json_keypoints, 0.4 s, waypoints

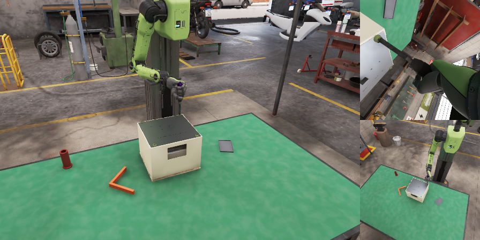R 494 -241 344, 83 -56 -6, 56 83 -4, 0, tips 35 64 102, 20 38 67, 6 37 67, -9 35 61. Base. Camera 1448 -834 846, -73 47 -49, 53 85 1
{"arm": {"points": [395.1, -173.5, 350.3, 488.7, -248.9, 343.9, 499.9, -232.3, 343.1], "thumb": [35.0, 64.2, 102.3], "index": [20.0, 38.4, 66.8], "middle": [5.5, 37.2, 66.6], "ring": [-9.3, 34.5, 60.8]}, "base": [0.0, 0.0, 0.000]}

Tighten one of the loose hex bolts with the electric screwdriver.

{"arm": {"points": [397.0, -174.5, 342.6, 490.7, -249.8, 335.9, 501.9, -233.2, 335.0], "thumb": [34.1, 64.9, 101.7], "index": [21.0, 46.3, 57.7], "middle": [5.5, 45.2, 60.6], "ring": [-10.2, 44.1, 53.4]}}
